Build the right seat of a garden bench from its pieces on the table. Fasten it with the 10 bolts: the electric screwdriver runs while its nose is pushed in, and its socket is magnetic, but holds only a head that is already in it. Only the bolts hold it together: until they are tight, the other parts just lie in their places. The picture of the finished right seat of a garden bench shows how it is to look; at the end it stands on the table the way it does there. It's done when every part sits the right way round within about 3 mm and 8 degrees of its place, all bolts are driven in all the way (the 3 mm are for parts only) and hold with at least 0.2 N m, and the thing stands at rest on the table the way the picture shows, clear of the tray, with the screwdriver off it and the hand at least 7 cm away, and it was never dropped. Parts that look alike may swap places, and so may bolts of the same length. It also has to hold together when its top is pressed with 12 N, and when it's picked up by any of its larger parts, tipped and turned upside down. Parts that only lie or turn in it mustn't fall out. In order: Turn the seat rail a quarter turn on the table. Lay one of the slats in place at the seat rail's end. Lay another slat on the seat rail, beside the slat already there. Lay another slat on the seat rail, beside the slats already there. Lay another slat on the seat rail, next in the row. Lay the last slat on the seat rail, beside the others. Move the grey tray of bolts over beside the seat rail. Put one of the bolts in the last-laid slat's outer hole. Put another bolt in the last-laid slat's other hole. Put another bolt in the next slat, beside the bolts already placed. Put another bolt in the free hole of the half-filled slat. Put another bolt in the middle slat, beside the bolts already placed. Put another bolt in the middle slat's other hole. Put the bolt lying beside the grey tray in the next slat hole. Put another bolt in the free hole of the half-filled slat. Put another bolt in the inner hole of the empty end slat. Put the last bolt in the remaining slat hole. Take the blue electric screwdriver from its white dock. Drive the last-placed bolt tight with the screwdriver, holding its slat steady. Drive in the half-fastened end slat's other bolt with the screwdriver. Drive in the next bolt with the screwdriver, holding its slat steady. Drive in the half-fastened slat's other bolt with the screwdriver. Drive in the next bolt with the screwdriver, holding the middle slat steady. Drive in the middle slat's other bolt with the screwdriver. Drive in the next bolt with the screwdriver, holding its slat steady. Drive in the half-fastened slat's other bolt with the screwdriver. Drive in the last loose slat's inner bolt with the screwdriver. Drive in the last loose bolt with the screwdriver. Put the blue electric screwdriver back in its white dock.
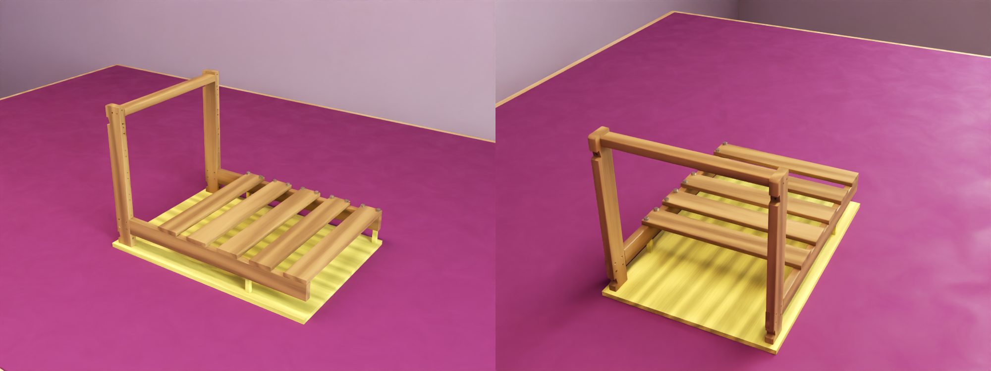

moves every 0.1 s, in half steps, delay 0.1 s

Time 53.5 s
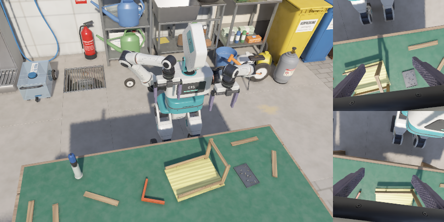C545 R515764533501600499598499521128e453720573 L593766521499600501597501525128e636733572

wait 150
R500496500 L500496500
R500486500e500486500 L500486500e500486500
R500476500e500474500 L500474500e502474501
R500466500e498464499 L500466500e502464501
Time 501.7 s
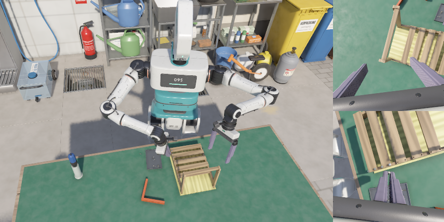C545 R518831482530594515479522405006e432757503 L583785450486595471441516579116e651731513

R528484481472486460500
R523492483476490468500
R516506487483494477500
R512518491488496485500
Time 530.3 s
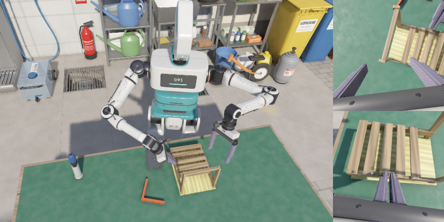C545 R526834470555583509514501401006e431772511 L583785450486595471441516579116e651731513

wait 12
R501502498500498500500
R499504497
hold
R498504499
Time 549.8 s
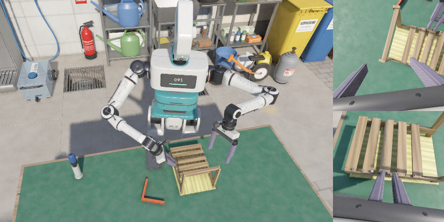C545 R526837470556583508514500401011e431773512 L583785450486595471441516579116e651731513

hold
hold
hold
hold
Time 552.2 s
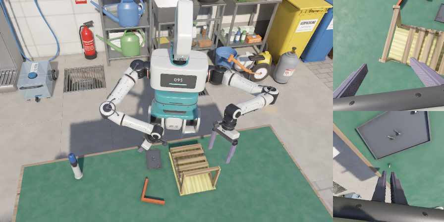C545 R472840498459589519455499411011e431761505 L583785450486595471441516579116e651731513

R500508500
R500502500
hold
hold
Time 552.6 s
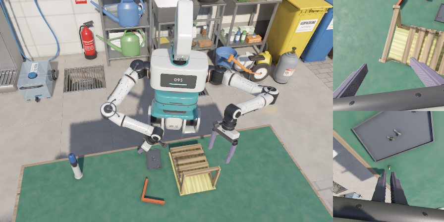C545 R472843498458589519455498411011e432762505 L583785450486595471441516579116e651731513

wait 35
R500502500502498505500e512496491
R500506500505496510500
R503510499508496518500e549494471
R503514497512494526500e579488458
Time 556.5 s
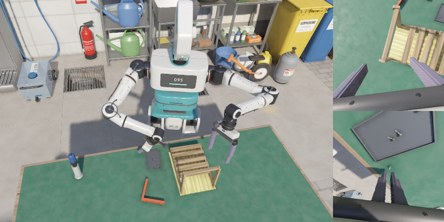C545 R472843498455587520456498410011e434762503 L583785450486595471441516579116e651731513

R504514495511492528500e586490463
R503512497510494525500e577496475
R500510500506496517500
R500508500504498508500
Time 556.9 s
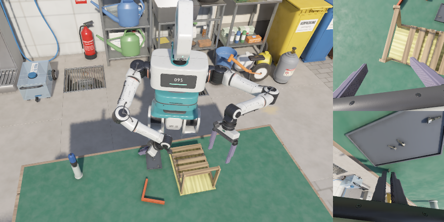C545 R473846497438574525461498408011e452760496 L583785450486595471441516579116e651731513

R500508500
R498506499
hold
R499502502500500500489
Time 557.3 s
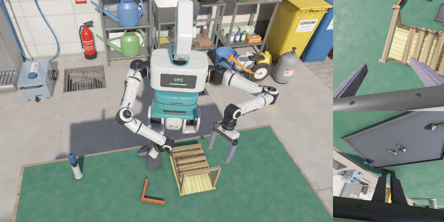C545 R473848497435571526461498408011e455761495 L583785450486595471441516579116e651731513

hold
R500500500
hold
hold
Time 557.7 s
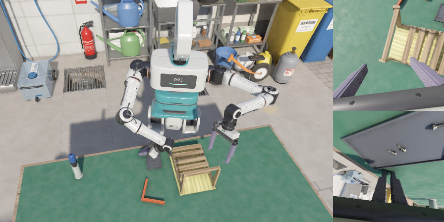C545 R473848497435571526461498408006e455762495 L583785450486595471441516579116e651731513

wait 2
R500498500
R500492500
R500482500
R501474498e497474490
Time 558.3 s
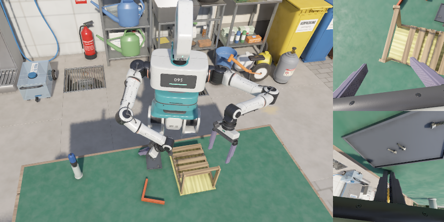C545 R473846497435571526461498408006e455761495 L583785450486595471441516579116e651731513

R508470495500500494500e497458486
R520470492499498485500
R533474484500496477500
R548480475500496464500
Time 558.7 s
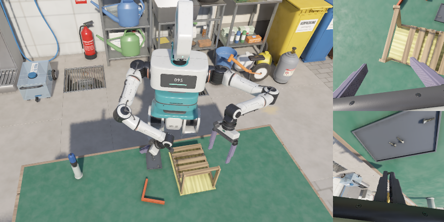C545 R476840496441577524463501407006e453754493 L583785450486595471441516579116e651731513

R559484466499494455500
R567486463499492451500
R572486460497492450500
R571486458495492449500
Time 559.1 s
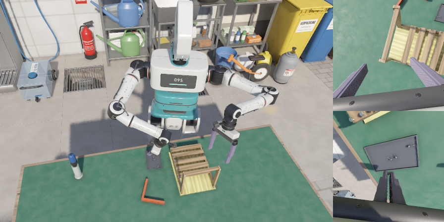C545 R489837488469593522470512405006e445749494 L583785450486595471441516579116e651731513

R571484458491490448500
R573484458489490447500
R573482456489490449500
R573478456489490449500
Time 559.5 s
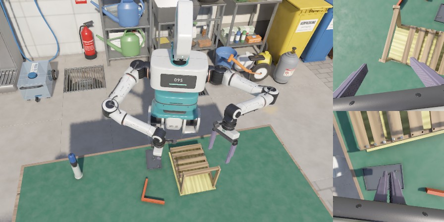C545 R505834478506599514483515403006e436749498 L583785450486595471441516579116e651731513

R571478458487490448500
R568478459484490450500
R564482464482492455500
R554488469484494462500
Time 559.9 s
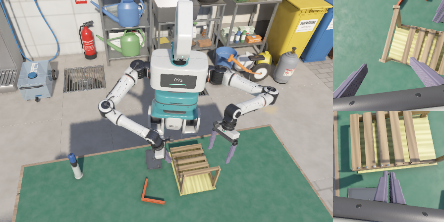C545 R521829469542591506496508400006e431755502 L583785450486595471441516579116e651731513

R541500476489496471500
R524512485492498480500
R515518495495500490500
R505522498
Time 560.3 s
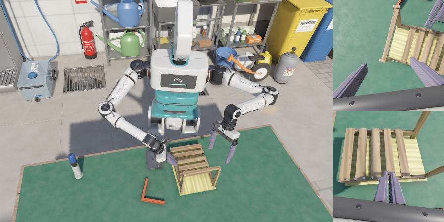C545 R529830464558581501500501400006e430761506 L583785450486595471441516579116e651731513

R502520501
R499514502
R498506499
hold
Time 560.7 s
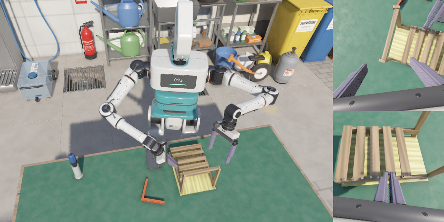C545 R529834464559581500499501400006e430764506 L583785450486595471441516579116e651731513

R500500500
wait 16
R497502501
R497504501
R496504501501500498500
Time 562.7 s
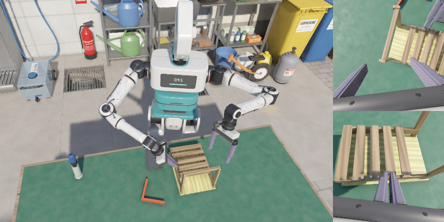C545 R529834464559581500499501400006e430764506 L583785450486595471441516579116e651731513

R495504502
R495504502
R495506502
hold
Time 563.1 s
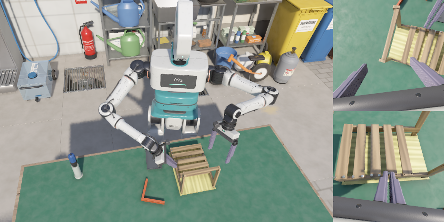C545 R528835465559581500499501400006e429764507 L583785450486595471441516579116e651731513

R497504501
R500506500
R502508501
R502508501
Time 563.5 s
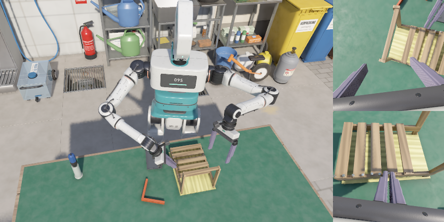C545 R527836465559581500499501400006e429765508 L583785450486595471441516579116e651731513

R500500500
R500498500
hold
hold
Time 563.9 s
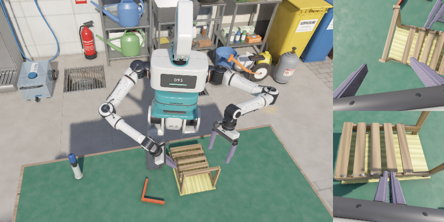C545 R527836465559581500499501400006e429765508 L583785450486595471441516579116e651731513

hold
hold
hold
hold
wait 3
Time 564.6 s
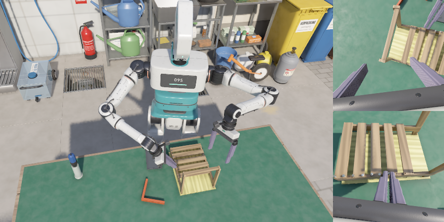C545 R527836465559581500499501400006e429765508 L583785450486595471441516579116e651731513

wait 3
R502500501
R503500499
R503502499
R503502499
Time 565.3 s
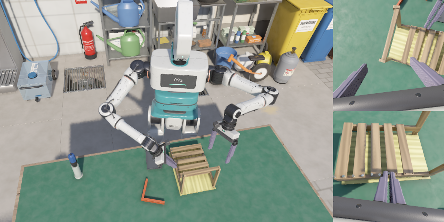C545 R528836465559581500499501400006e429765508 L583785450486595471441516579116e651731513

hold
R499500502
hold
R497502501
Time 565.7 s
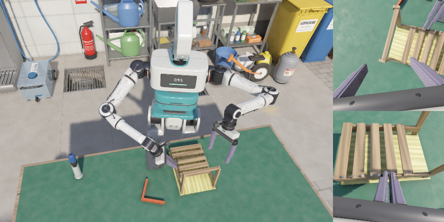C545 R528836465559581500499501400006e430765507 L583785450486595471441516579116e651731513

R498502499
R499504497
hold
R501502498
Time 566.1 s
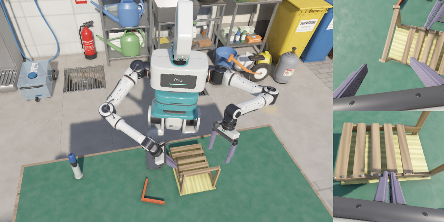C545 R528836465560580501500501400006e429765508 L583785450486595471441516579116e651731513

R500502500
hold
hold
hold
